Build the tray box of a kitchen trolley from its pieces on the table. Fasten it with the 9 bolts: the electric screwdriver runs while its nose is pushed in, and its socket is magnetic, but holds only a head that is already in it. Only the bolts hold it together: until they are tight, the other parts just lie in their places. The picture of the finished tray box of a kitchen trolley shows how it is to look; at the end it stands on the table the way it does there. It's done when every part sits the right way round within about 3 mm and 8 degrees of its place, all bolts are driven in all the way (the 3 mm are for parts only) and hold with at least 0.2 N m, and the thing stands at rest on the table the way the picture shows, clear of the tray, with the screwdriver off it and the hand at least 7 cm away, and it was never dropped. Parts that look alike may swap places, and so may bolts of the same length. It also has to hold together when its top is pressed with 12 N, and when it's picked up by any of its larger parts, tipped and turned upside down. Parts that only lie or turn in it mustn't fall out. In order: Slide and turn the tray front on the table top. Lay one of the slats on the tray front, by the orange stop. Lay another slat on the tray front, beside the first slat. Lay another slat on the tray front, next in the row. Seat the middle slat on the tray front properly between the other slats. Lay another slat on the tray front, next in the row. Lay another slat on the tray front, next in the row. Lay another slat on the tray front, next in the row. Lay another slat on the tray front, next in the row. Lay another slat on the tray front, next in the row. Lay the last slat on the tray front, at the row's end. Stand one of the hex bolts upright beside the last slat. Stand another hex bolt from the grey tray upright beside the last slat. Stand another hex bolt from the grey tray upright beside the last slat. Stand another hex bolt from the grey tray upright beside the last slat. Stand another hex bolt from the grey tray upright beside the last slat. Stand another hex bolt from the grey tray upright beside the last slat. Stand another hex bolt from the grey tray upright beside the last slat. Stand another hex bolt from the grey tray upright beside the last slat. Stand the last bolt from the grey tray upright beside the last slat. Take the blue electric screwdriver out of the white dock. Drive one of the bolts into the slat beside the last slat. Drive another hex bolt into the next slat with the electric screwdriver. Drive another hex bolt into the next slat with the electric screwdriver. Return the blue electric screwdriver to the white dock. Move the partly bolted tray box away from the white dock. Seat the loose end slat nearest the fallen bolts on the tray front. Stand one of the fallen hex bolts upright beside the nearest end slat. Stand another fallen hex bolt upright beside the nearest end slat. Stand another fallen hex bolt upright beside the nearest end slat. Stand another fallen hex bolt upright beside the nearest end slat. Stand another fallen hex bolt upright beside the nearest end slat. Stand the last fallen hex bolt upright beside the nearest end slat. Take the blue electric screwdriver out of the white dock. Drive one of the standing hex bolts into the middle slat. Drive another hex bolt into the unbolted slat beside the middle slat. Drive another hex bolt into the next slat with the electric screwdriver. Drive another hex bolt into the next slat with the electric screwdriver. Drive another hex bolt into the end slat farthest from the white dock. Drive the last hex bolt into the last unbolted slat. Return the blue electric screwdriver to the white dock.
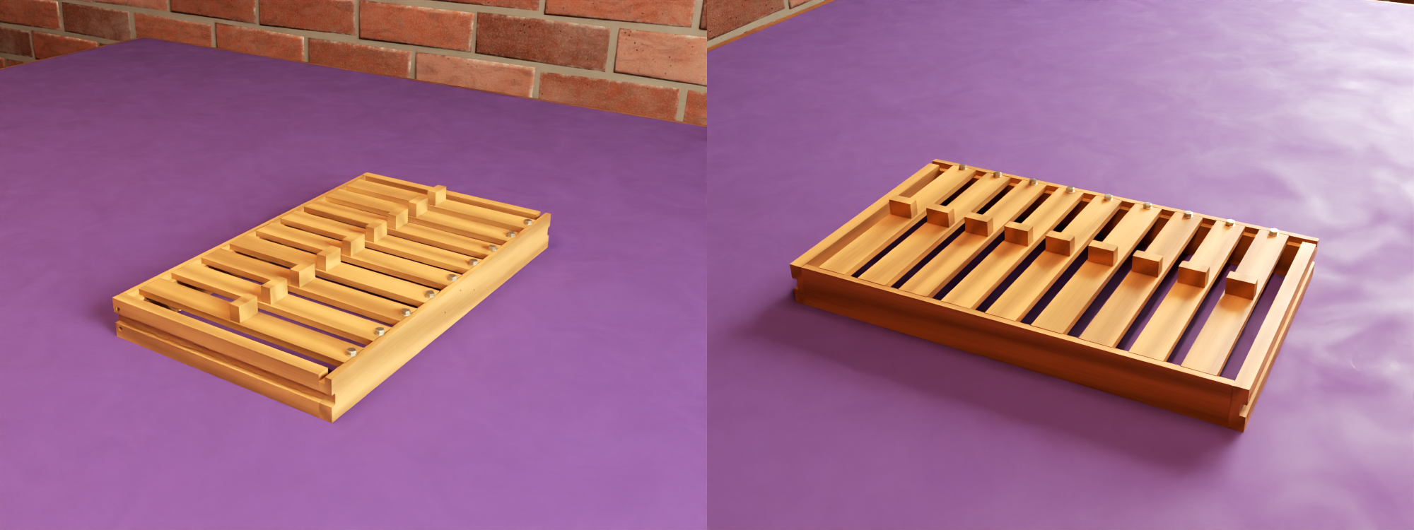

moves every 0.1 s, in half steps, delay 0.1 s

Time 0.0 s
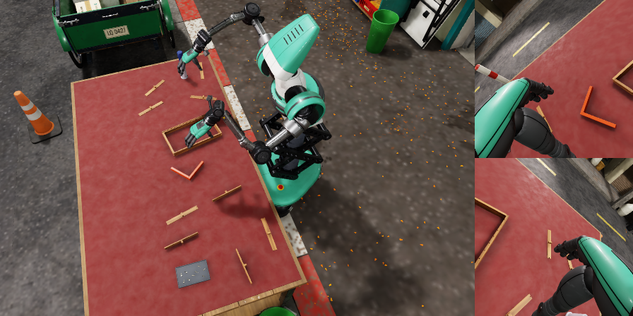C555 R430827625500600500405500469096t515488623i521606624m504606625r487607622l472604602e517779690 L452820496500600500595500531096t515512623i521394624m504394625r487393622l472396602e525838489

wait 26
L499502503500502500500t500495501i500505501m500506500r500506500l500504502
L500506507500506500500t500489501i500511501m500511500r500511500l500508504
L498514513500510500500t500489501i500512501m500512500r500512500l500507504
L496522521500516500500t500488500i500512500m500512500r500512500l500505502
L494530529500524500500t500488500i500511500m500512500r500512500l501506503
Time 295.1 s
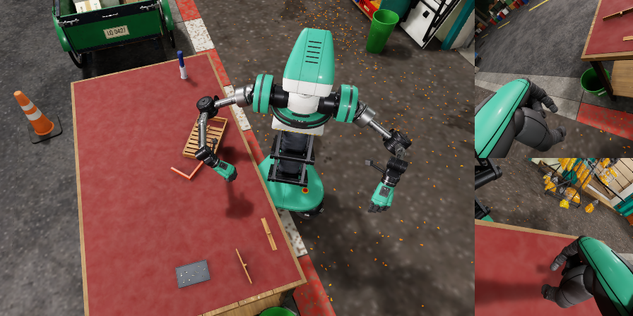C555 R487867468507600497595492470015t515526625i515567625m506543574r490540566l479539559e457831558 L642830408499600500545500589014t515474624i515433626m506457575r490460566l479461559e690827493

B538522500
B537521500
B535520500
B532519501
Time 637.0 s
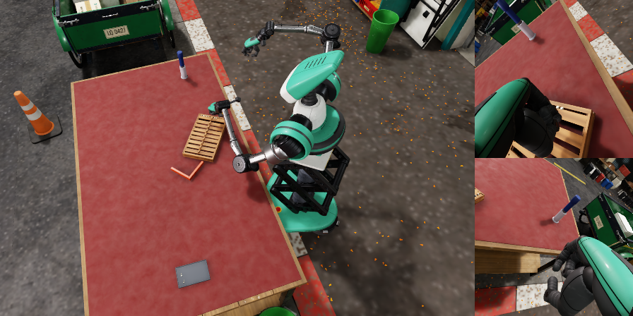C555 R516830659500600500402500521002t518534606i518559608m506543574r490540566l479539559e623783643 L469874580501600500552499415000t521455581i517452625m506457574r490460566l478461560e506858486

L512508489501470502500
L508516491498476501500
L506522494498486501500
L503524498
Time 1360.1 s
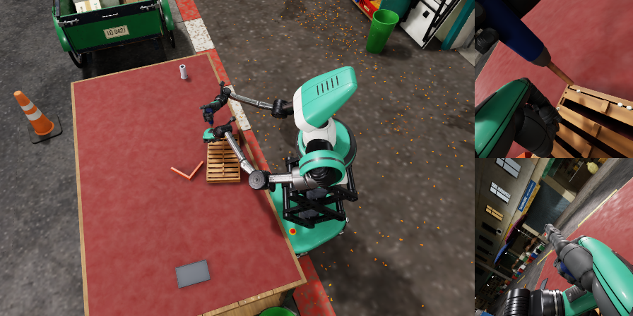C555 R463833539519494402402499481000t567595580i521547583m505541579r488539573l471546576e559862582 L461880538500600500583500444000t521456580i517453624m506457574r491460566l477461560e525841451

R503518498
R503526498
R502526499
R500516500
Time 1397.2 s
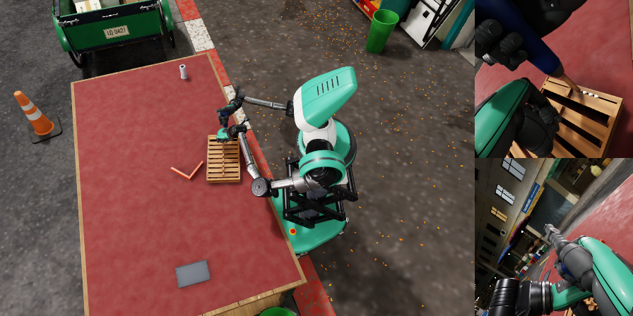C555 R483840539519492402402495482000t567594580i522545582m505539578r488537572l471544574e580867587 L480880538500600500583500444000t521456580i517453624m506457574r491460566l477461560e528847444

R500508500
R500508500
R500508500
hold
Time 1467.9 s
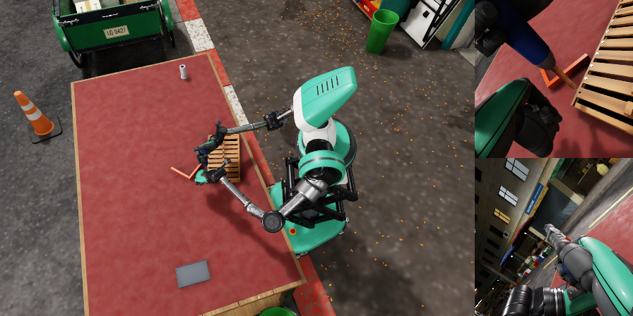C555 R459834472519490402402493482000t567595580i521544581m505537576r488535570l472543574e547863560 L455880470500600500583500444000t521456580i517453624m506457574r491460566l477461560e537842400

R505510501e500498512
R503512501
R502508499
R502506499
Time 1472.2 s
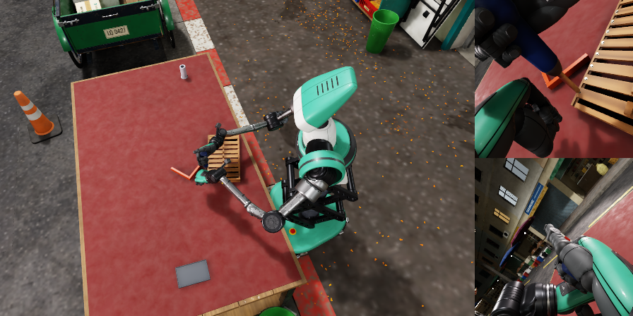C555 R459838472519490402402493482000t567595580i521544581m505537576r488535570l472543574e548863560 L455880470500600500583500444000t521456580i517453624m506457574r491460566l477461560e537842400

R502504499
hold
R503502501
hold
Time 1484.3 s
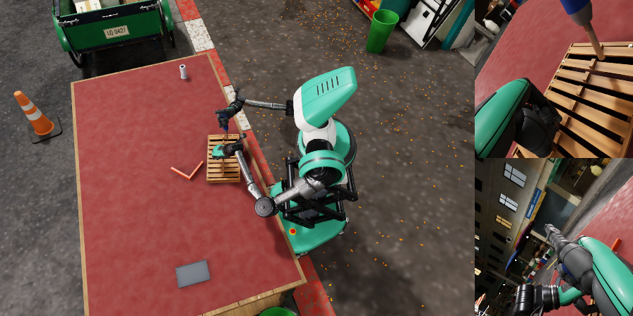C555 R484831531517484403402496483000t567595580i521543580m505537575r488534569l472543573e579866587 L476880512500600500583500444000t521456580i517453624m506457574r491460566l477461560e531849420

R542504545508498509500 L548498590e490502570
R527506531 L544498583
R513506515502498503500 L537498576
R506504506 L529500557
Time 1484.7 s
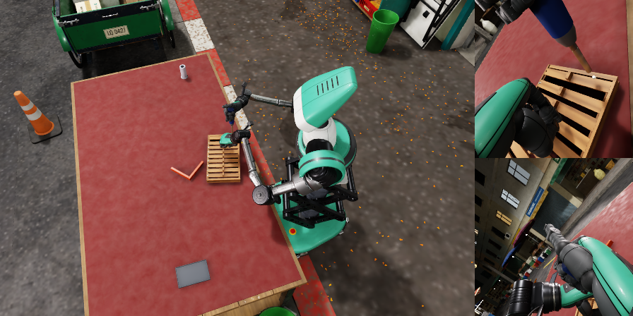C555 R492833540518489402402492482000t567595580i521543580m505537575r488534569l472543573e588866591 L485880531501600500583499444000t521456580i517453624m506457574r491460566l477461560e529850435

L519498537
L510500517
R499498498 L504500507
hold
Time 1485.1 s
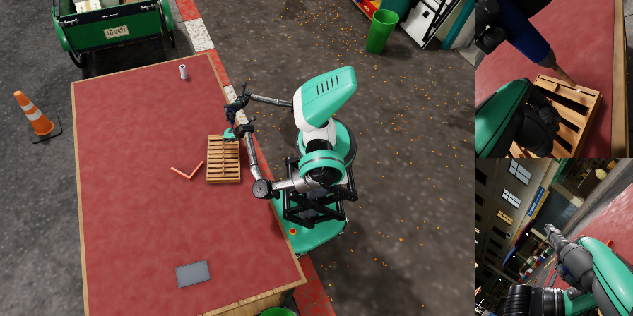C555 R492833540519489402402491482000t567595580i521543580m505537575r488534569l472543573e588866590 L489880538501600500583499444000t521456580i517453624m506457574r491460566l477461560e529850443

hold
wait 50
R500504500
R500514500
R499522498
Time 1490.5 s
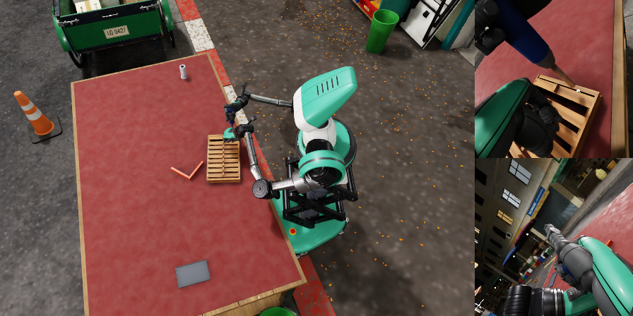C555 R492834540519489402402491482000t567595580i521543580m505537575r488534569l472543573e588866590 L489880538501600500583499444000t521456580i517453624m506457574r491460566l477461560e529850443

R501522497
R502514499
R502508499 L502498499
R500506500503500501500
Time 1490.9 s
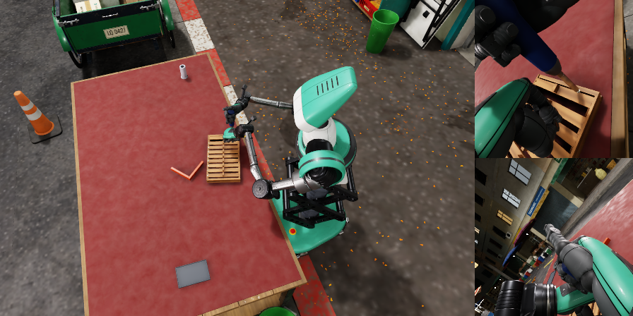C555 R492838540519489402402491482000t567595580i521543580m505537575r488534569l472543573e588867589 L489880538501600500583499444000t521456580i517453624m506457574r491460566l477461560e529850443

R500504500
R502502499
R502504499
hold
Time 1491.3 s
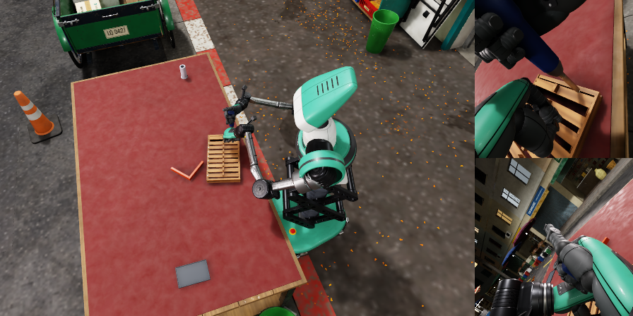C555 R492839540519490402402491482000t567595580i521543580m505537575r488534569l472543573e589867589 L489880538501600500583499444000t521456580i517453624m506457574r491460566l477461560e529850443

hold
hold
hold
R500502500
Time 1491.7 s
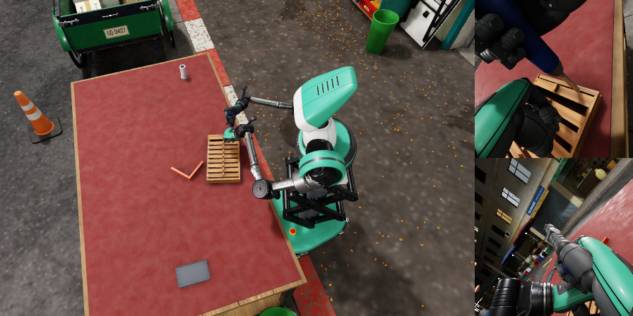C555 R492840540519490402402491482000t567595580i521543580m505537575r488534569l472543573e589867589 L489880538501600500583499444000t521456580i517453624m506457574r491460566l477461560e529850443

hold
hold
R500504500
R501506497
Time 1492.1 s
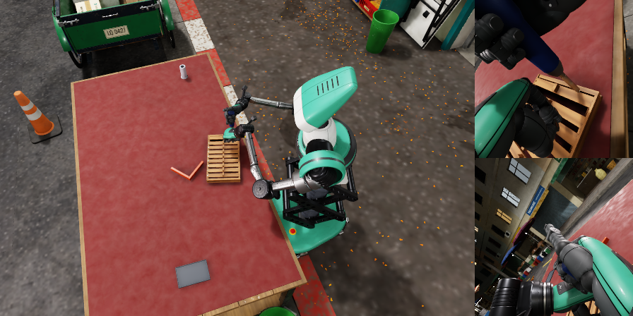C555 R492840540519491402402491482000t567595580i521543580m505537575r488534569l472543573e589867589 L489880538501600500583499444000t521456580i517453624m506457574r491460566l477461560e529850443

R501508497
R500508500
R500508500
hold
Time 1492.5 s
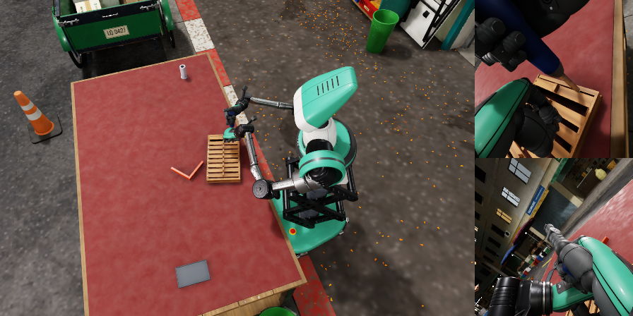C555 R492840540519491402402490482000t567595580i521543580m505537575r488534569l472543573e589867588 L489880538501600500583499444000t521456580i517453624m506457574r491460566l477461560e529850443

hold
hold
R499502503
R498498504l500499499
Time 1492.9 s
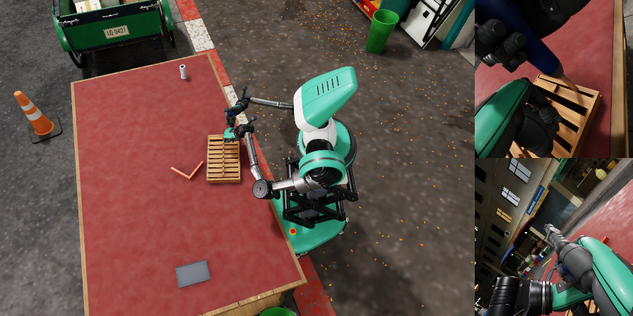C555 R492840539519491402402490482000t567595580i521543580m505537575r488534569l472543573e589867588 L489880538501600500583499444000t521456580i517453624m506457574r491460566l477461560e529850443

R499496503
hold
Rl500500498
hold
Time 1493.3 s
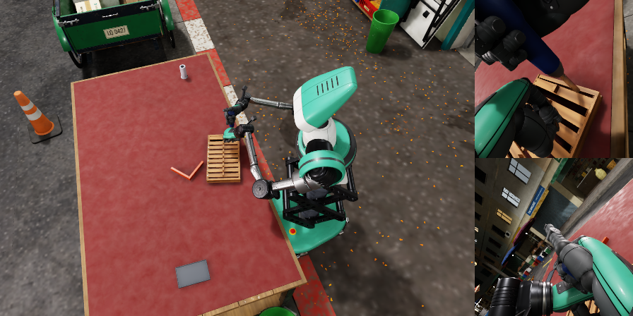C555 R492840540519490402402491482000t567595580i521543580m505537575r488534569l472542573e589867588 L489880538501600500583499444000t521456580i517453624m506457574r491460566l477461560e529850443

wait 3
R501498502
R501496502
R501494502
R501490502i501500495
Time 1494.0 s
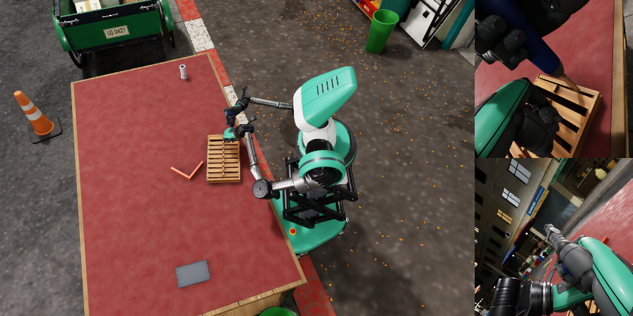C555 R492840540519490402402491482000t567595580i521543580m505537575r488534569l472542573e589867588 L489880538501600500583499444000t521456580i517453624m506457574r491460566l477461560e529850443

R501486502
R502484499
R502484499i500500495
R500482500
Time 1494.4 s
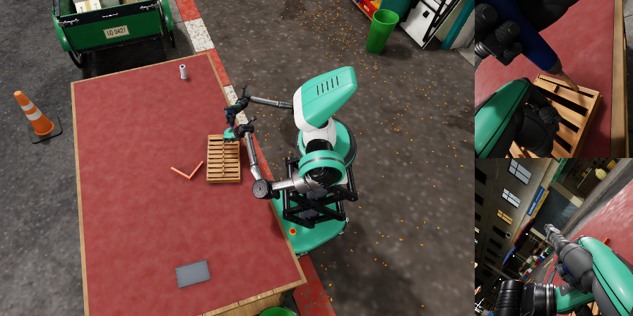C555 R492838540519489402402491482000t567595580i522543580m505537575r488534569l472542573e589867589 L489880538501600500583499444000t521456580i517453624m506457574r491460566l477461560e529850443

R500482500
R502484499
R502484499
R500482500
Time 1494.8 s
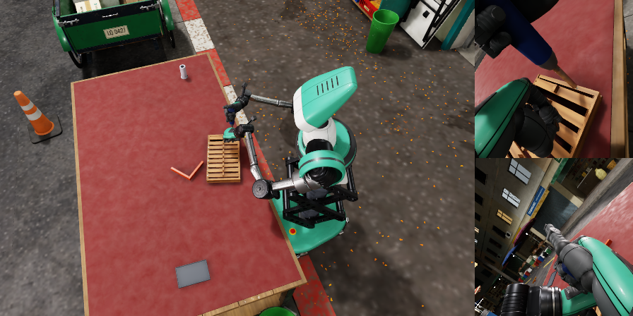C555 R492834540519490402402491482000t567595580i522543580m505537575r488534569l472542573e588866590 L489880538501600500583499444000t521456580i517453624m506457574r491460566l477461560e529850443

R500486500
hold
hold
hold
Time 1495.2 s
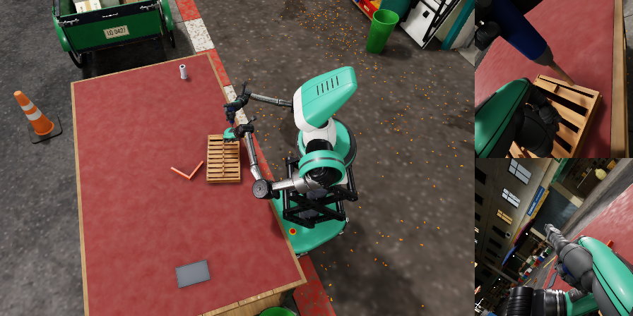C555 R492832540519490402402491482000t567595580i522543580m505537575r488534569l472542573e587866591 L489880538501600500583499444000t521456580i517453624m506457574r491460566l477461560e529850443

hold
hold
hold
hold
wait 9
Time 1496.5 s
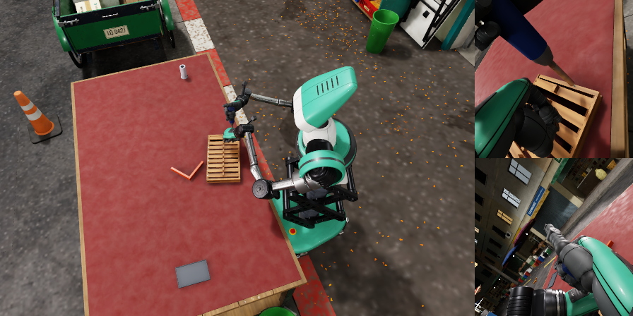C555 R492832540519490402402491482000t567595580i522543580m505537575r488534569l472542573e587866591 L489880538501600500583499444000t521456580i517453624m506457574r491460566l477461560e529850443

hold
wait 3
R500498500
R486496499 L497500499
R467496498 L493500500
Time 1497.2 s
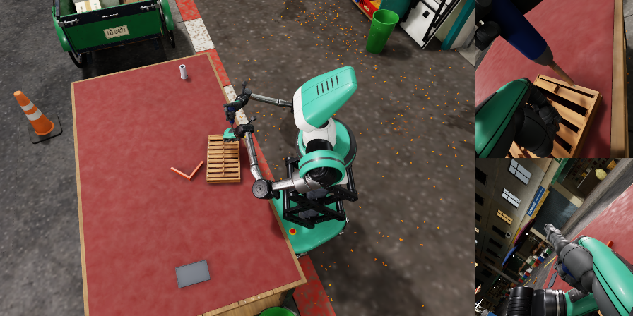C555 R492832540519490402402491482000t567595580i522543580m505537575r488534569l472542573e587866591 L489880538501600500583499444000t521456580i517453624m506457574r491460566l477461560e529850443

R448496498 L472498500
R439498498502502499500 L450498501501500502500
R452504497 L443498501
R477510500 L450498501
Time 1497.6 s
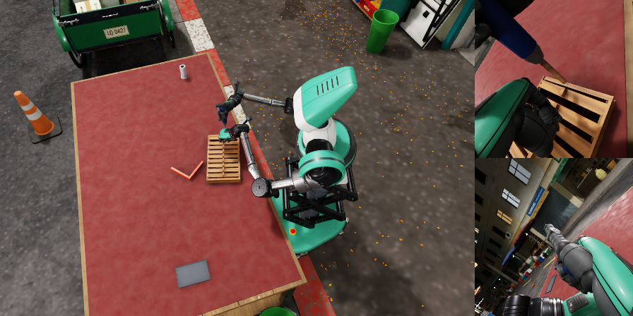C555 R480832540519490402402491482000t567595580i522543580m505537575r488534569l472542573e577865590 L481880538500600500583500444000t521456580i517453624m506457574r491460566l477461560e528848444

R496508500 L470498501e490486503
hold
R502498499 L499498498
hold
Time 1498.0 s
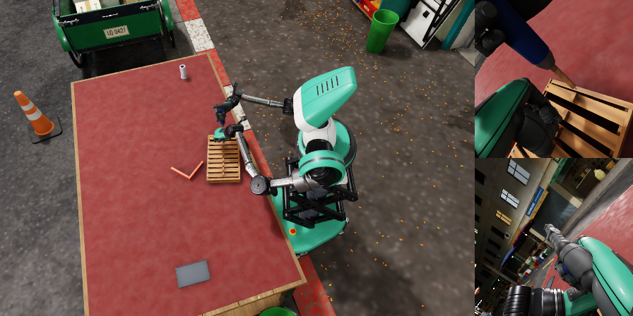C555 R479833540518490402402491482000t567595580i522543580m505537575r488534569l472542573e575865589 L476880538500600500583500444000t521456580i517453624m506457574r491460566l477461560e527845446

hold
hold
hold
hold
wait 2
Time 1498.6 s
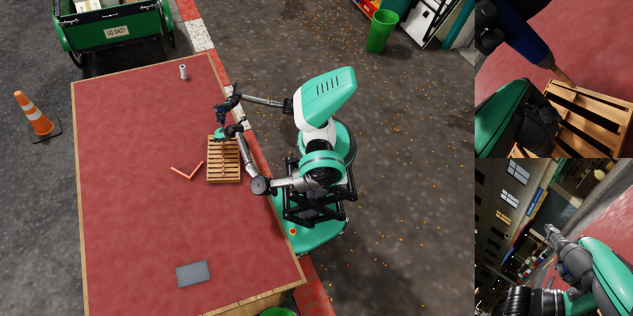C555 R479833540518490402402492482000t567595580i522543580m505537575r488534569l472542573e575865589 L476880538500600500583500444000t521456580i517453624m506457574r491460566l477461560e527845446

hold
hold
hold
hold
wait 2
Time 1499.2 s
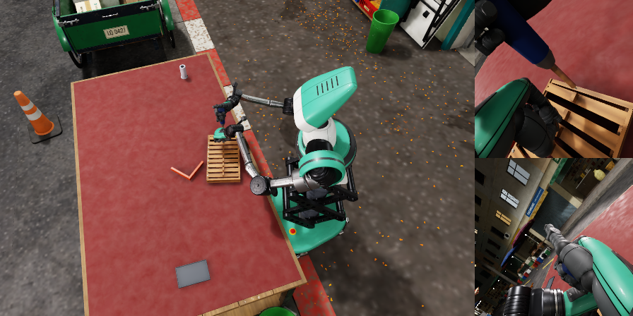C555 R479833540518490402402492482000t567595580i522543580m505537575r488534569l472542573e575865589 L476880538500600500583500444000t521456580i517453624m506457574r491460566l477461560e527845446

hold
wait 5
R499502498
R499506498
R499510498
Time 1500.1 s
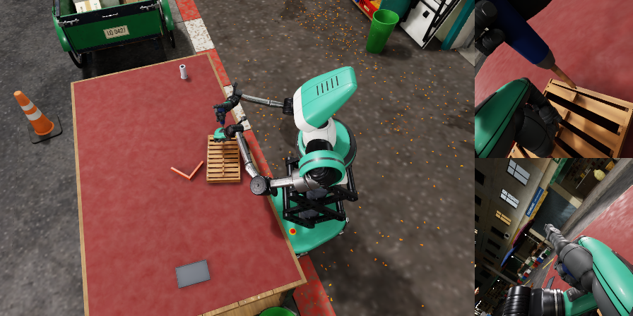C555 R479834540518490402402492483000t567595580i522543580m505537575r488534569l472542573e575865589 L476880538500600500583500444000t521456580i517453624m506457574r491460566l477461560e527845446

R499510498
R501506497
R500502496
R501500495
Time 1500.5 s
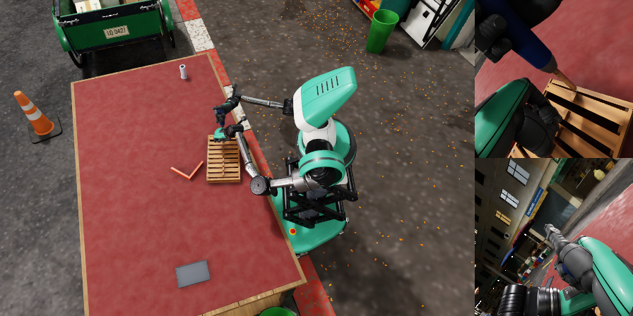C555 R478836540518490402402492483000t567595580i522543580m505537575r488534569l472542573e575865588 L476880538500600500583500444000t521456580i517453624m506457574r491460566l477461560e527845446

R501498495
R501498495
R500498493
R500498493e500496504
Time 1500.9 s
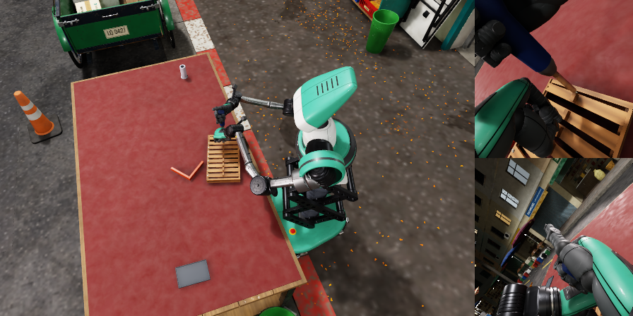C555 R478836538518490402402491482000t567595580i522543580m505537575r488534569l472542573e575866588 L476880538500600500583500444000t521456580i517453624m506457574r491460566l477461560e527845446

R501498495
R502498496
hold
R500494500
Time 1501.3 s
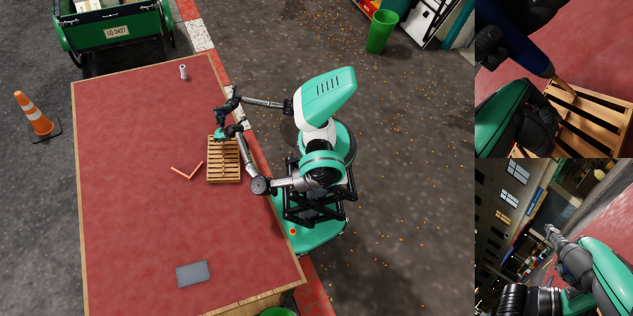C555 R478836537518490402402492482000t567595580i522543580m505537575r488534569l472542573e575865588 L476880538500600500583500444000t521456580i517453624m506457574r491460566l477461560e527845446

R501490502
R501482502
R501476502
R503480501
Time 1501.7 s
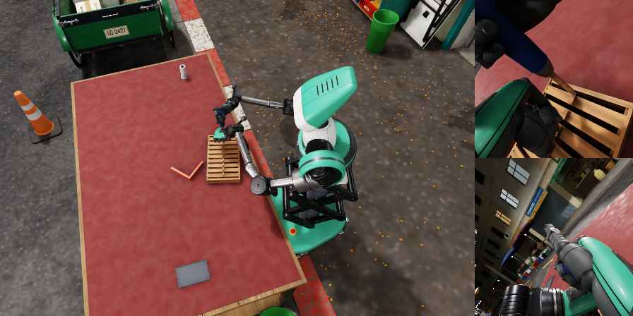C555 R478834538518490402402492482000t567595580i522543580m505537575r488534569l472542573e575865588 L476880538500600500583500444000t521456580i517453624m506457574r491460566l477461560e527845446

hold
hold
R500498500
hold
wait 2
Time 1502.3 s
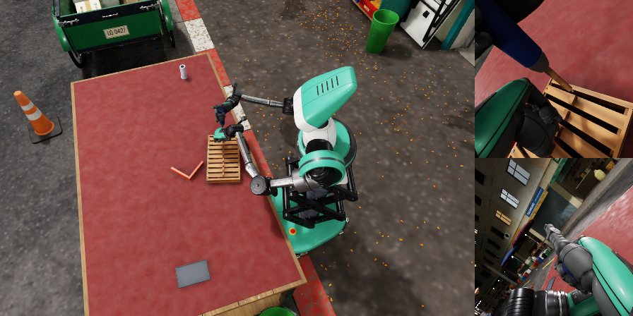C555 R479832538518490402402492482000t567595580i522543580m505537575r488534569l472542573e575864589 L476880538500600500583500444000t521456580i517453624m506457574r491460566l477461560e527845446

R492498498
R477496497 L497500499
R457494493 L481500495
R433494488501500502500 L456498488
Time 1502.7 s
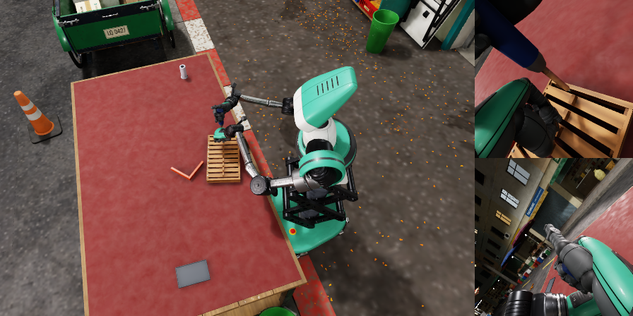C555 R476832537518490402402491482000t567595580i522543580m505537575r488534569l472542573e572864588 L475880538500600500583500444000t521456580i517453624m506457574r491460566l477461560e527845446

R423496487 L434498482
R429500488500500500500 L421498479
R449504492 L427498482e485470511
R475508496 L446498487e484468505
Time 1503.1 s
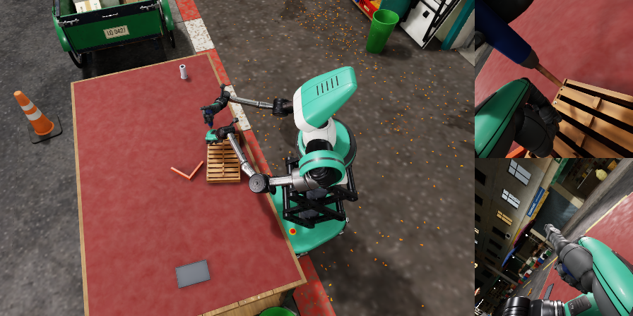C555 R460832535520489403402491481000t567595580i522543580m505537575r488534569l472542573e555860582 L460880534501600500583499444000t521456580i517453624m506457574r491460566l477461560e524840448

R493506500 L467496491
hold
R502498499
hold
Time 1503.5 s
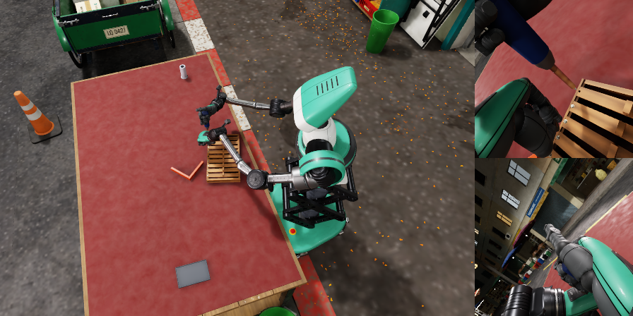C555 R458833535519489402402491482000t567595580i522543580m505537575r488534569l472542573e555860582 L454880533500600500583500444000t521456580i517453624m506457574r491460566l477461560e522837449

hold
hold
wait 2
R502498499501500502500
hold
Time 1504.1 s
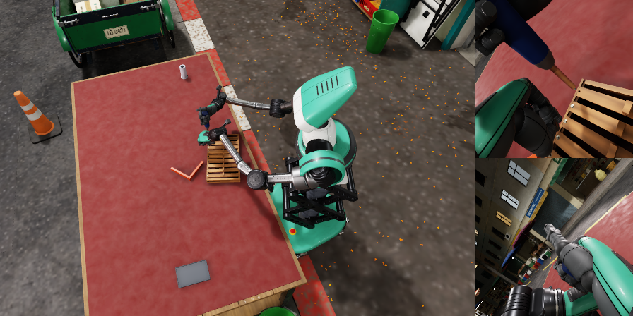C555 R458833535519489402402491482000t567595580i522543580m505537575r488534569l472542573e555860582 L454880533500600500583500444000t521456580i517453624m506457574r491460566l477461560e522837449

hold
hold
hold
hold
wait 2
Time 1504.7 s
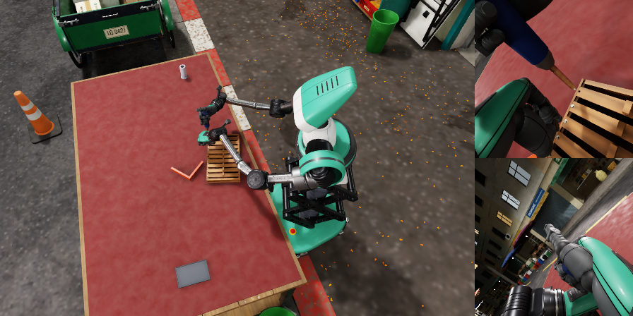C555 R458833534519489402402491482000t567595580i522543580m505537575r488534569l472542573e555860581 L454880533500600500583500444000t521456580i517453624m506457574r491460566l477461560e522837449

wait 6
R504504502
R506508503
R506512503
R505512501
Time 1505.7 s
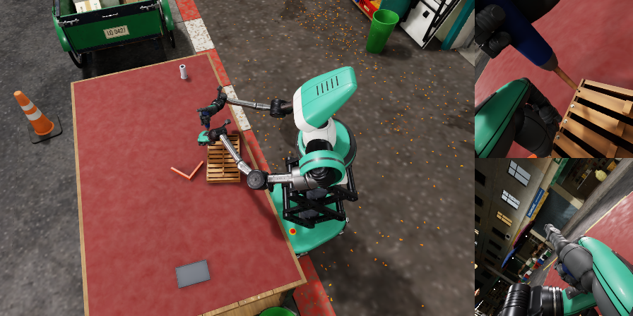C555 R458835535519489402402491482000t567595580i522543580m505537575r488534569l472542573e555860582 L454880533500600500583500444000t521456580i517453624m506457574r491460566l477461560e522837449

R504510500
R502508499
hold
hold
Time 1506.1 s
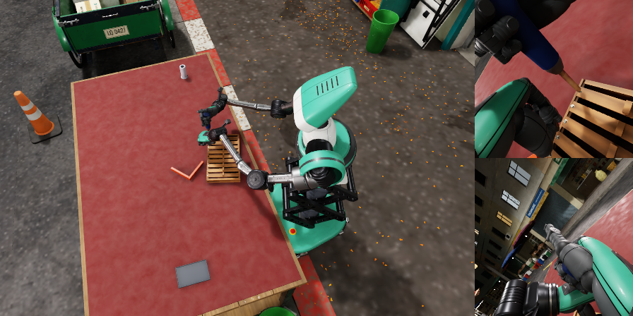C555 R459837535519489402402490482000t567595580i522543580m505537575r488534569l472542573e556861581 L454880533500600500583500444000t521456580i517453624m506457574r491460566l477461560e522837449

hold
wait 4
R500496500
R500494500
R496494500
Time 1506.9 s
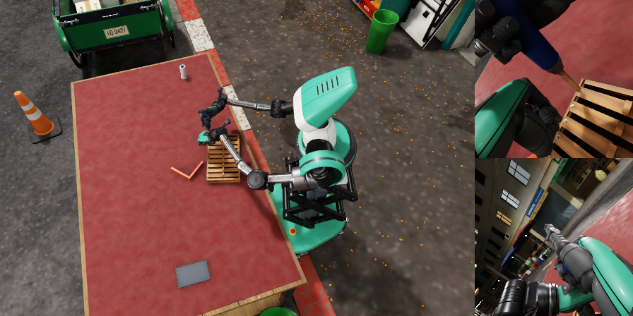C555 R459837535519489402402491482000t567595580i522543580m505537575r488534569l472542573e556861581 L454880533500600500583500444000t521456580i517453624m506457574r491460566l477461560e522837449

R493494500
hold
hold
hold
